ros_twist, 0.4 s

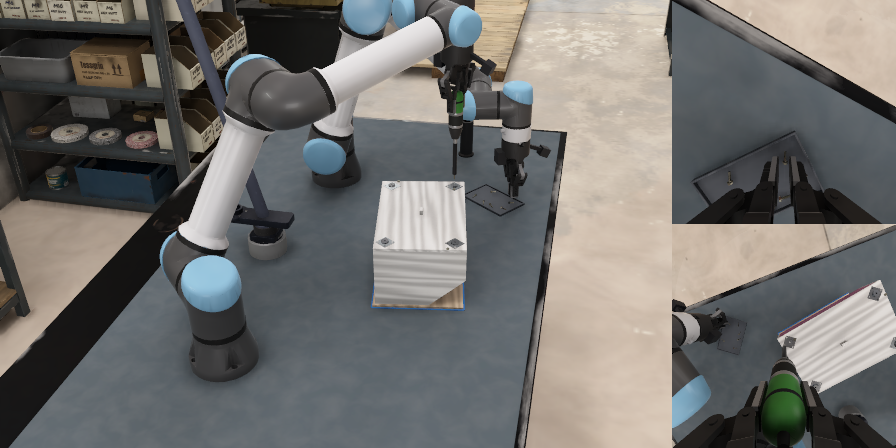R 457 162 382, 0 0 -100, -34 -94 0, 35. L 589 361 51, 2 -4 -100, 45 -89 4, 11. Camera 736 -1582 1143, -28 80 -53, 95 29 -6

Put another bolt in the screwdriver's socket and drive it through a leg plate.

right_twist: {linear: {x: 0.000, y: 0.000, z: -0.021}, angular: {x: 0.00, y: 0.00, z: 0.00}}
right_gripper: {position: 0.025}
left_twist: {linear: {x: 0.000, y: 0.000, z: 0.000}, angular: {x: 0.00, y: 0.00, z: 0.00}}
left_gripper: {position: 0.011}
